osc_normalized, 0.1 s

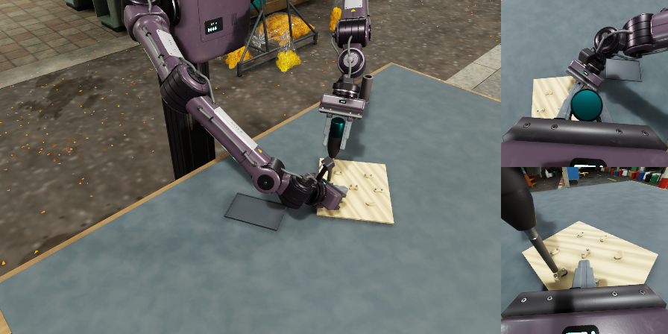R 650 -13 22, 10 88 -47, 99 -11 1, 0. L 603 -19 163, 26 -51 -82, -89 -45 0, 35. Base. Camera 1070 -746 772, -57 52 -64, 68 73 -1

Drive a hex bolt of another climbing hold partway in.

[0.000, 0.000, 0.000, 0.000, 0.000, 0.000, 1.00, -0.001, -0.014, 0.010, 0.000, 0.000, 0.000, 1.00, 0.000, 0.000, 0.000]
